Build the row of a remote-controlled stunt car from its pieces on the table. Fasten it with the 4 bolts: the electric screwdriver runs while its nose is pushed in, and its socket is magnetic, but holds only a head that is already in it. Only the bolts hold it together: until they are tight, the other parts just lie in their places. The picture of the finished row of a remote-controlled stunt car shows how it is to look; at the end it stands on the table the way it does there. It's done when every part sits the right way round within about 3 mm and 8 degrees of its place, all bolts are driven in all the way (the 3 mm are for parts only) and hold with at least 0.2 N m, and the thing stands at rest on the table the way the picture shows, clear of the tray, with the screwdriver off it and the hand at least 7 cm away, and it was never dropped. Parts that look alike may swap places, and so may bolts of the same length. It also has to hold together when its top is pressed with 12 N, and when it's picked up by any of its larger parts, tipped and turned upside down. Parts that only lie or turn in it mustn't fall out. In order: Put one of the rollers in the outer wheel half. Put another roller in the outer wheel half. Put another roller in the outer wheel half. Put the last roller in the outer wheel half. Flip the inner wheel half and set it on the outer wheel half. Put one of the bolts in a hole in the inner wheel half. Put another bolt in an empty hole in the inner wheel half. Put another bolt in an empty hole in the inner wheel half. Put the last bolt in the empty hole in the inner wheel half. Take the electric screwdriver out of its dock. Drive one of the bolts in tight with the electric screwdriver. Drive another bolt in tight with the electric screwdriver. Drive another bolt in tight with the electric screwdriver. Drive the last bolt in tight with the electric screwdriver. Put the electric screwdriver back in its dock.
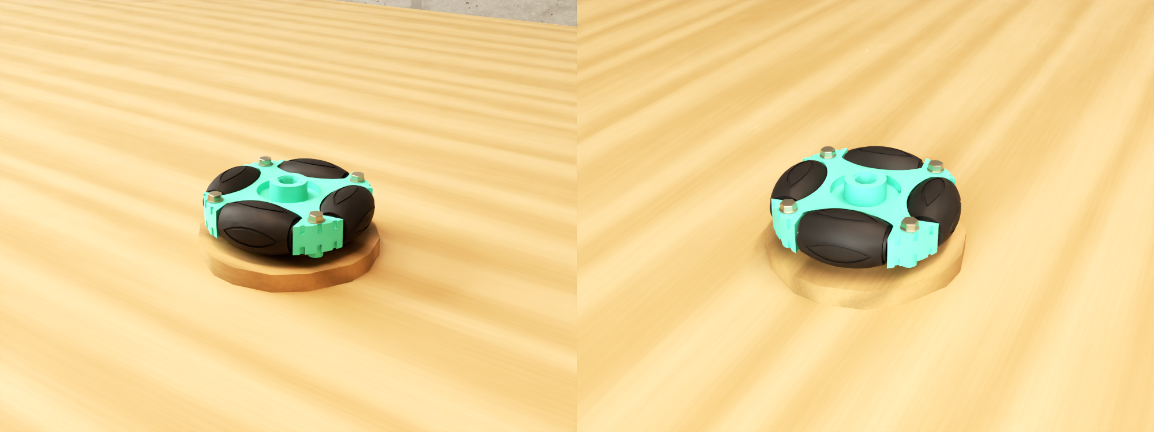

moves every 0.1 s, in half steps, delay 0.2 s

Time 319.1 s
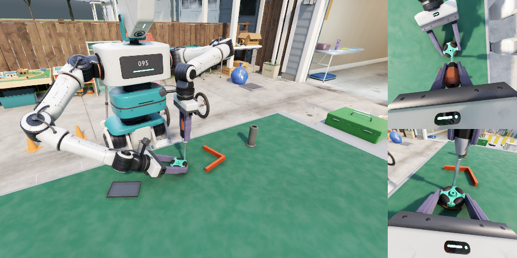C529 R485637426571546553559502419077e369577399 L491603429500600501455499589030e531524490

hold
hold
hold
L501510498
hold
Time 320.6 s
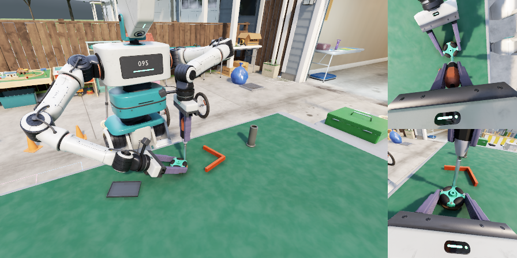C529 R485637426571546553559502419077e369577399 L491604429500600501455499589030e531524490

hold
hold
hold
hold
hold
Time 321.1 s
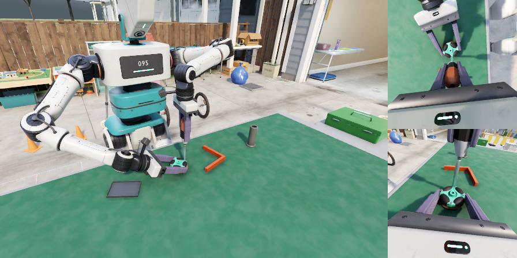C529 R485637426571546553559502419077e369577399 L490604429501600501455500589030e531524490

hold
hold
hold
hold
hold
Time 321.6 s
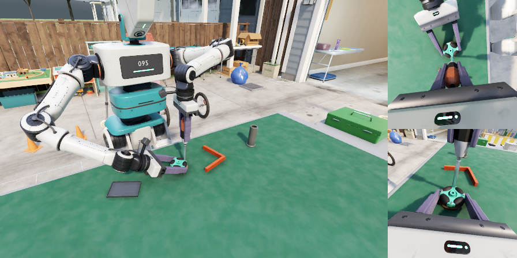C529 R485637426571546553559502419077e369577399 L491604429500600501454500589030e531524490

hold
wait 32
L503508500
L502502501
L502498501
L500496500
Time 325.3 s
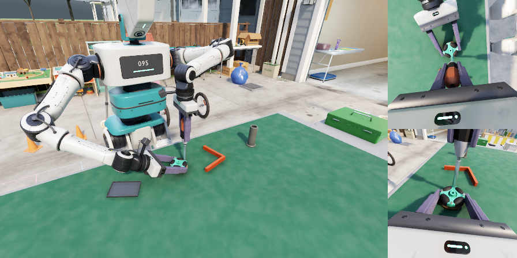C529 R485637426571546553559502419077e369577399 L491604429500600501455500589030e532524490

L500494500
L500490500
L500484500
hold
hold
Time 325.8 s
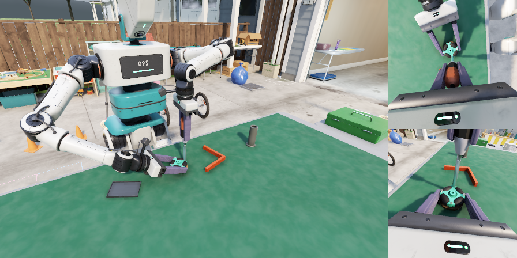C529 R485637426571546553559502419077e369577399 L490602429500600500455500589030e532523490

hold
hold
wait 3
L501498498
hold
hold
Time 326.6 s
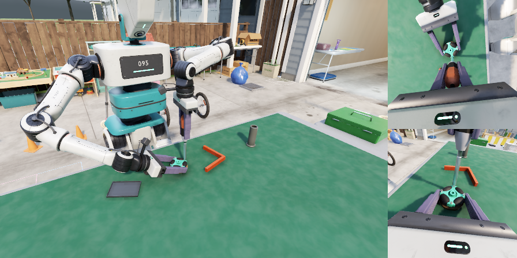C529 R485637426571546553559502419077e369577399 L490601429501600501455500589030e531523490

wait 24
L500498500
L496488502
L489476501
L474478505
L460490509
L460498509
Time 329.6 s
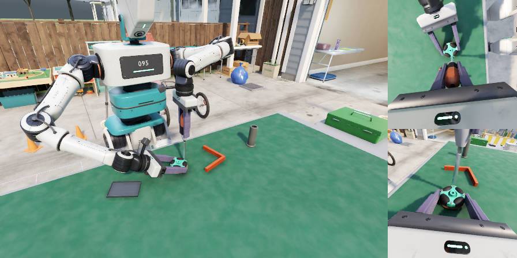C529 R485637426571546553559502420077e369577399 L489599429500600501455500589030e531521490

L467500507
L478504506
L485508503
L490510503
L497510500e497498498
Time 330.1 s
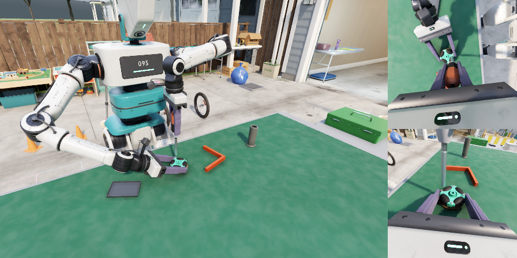C529 R485637426571546553559502420077e369577399 L480598431501600500455500589030e528520488

hold
hold
L500498500
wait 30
L501500498
L500502497
L500504497
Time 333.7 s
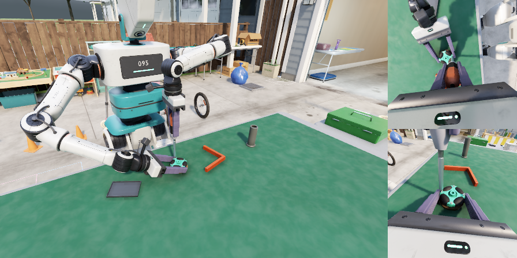C529 R485637426571546553559502420077e369577399 L479600431501600501455500589030e527520487

hold
L502502501
L502504501
L501506498
L501508498
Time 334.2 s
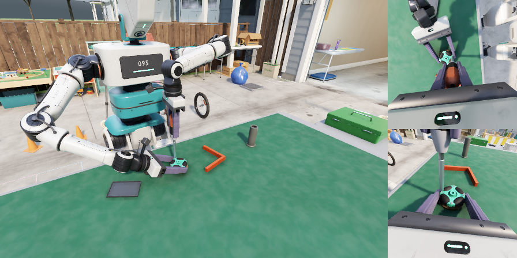C529 R485637426571546553559502420077e369577399 L479601431501600501455500589030e527521487

L501510498
L500512500
L500512500
L501512498
hold
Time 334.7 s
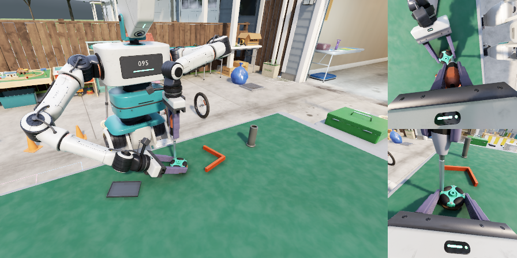C529 R485637426571546553559501419077e369577399 L479602431501600501455499589030e527521487

hold
hold
hold
L500508500
hold
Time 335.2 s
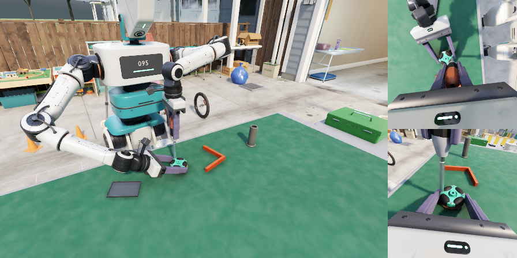C529 R485637426571546553559501419077e369577399 L479603431500600501455499589030e527522486

L502510501
hold
hold
L500510500
hold
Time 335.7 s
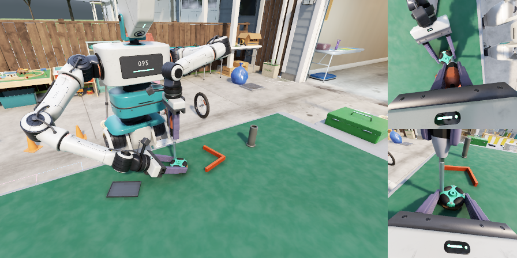C529 R485637426571546553559501419077e369577399 L479603431500600501455500589030e528522487

hold
hold
hold
hold
hold
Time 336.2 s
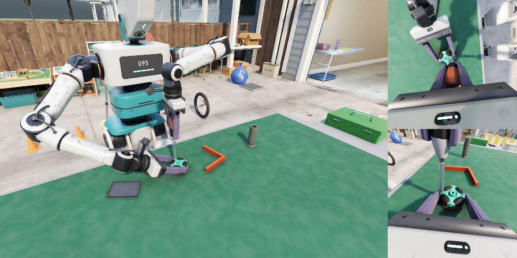C529 R485637426571546553559501419077e369577399 L479603431501600501455500589030e527522486

L500510500
hold
hold
hold
hold
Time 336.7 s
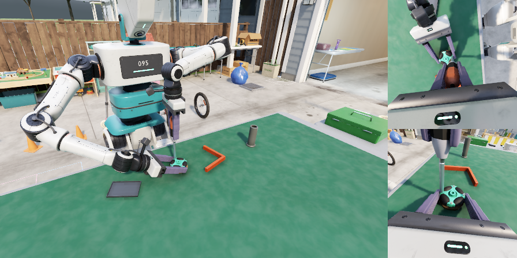C529 R485637426571546553559501419077e369577399 L479603431501600501455500589030e527522486

L501510498
hold
hold
hold
L502510501
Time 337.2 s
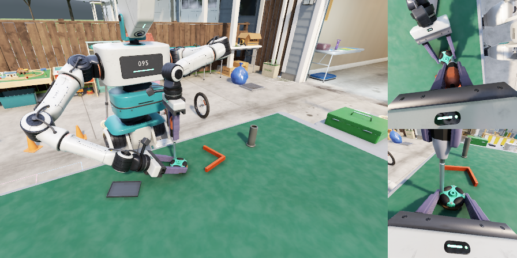C529 R485637426571546553559501419077e369577399 L479604431500600501455499589030e527522486

L503510500
hold
hold
L500512500
hold
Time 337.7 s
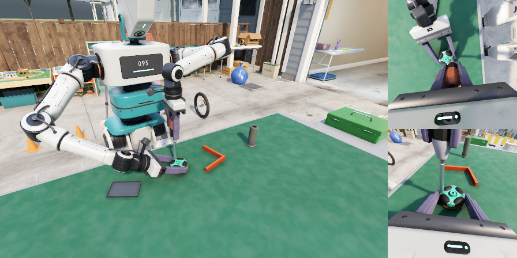C529 R485637426571546553559501419077e369577399 L479604431500600501455499589030e528522486

hold
hold
hold
hold
hold
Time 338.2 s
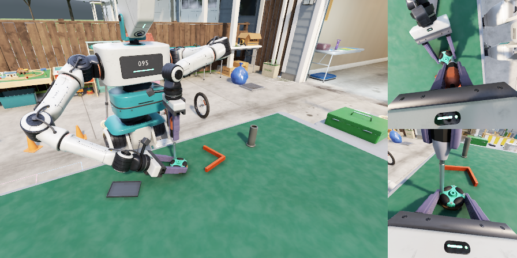C529 R485637426571546553559501419077e369577399 L479604431500600501455499589030e527522486

hold
hold
hold
hold
hold
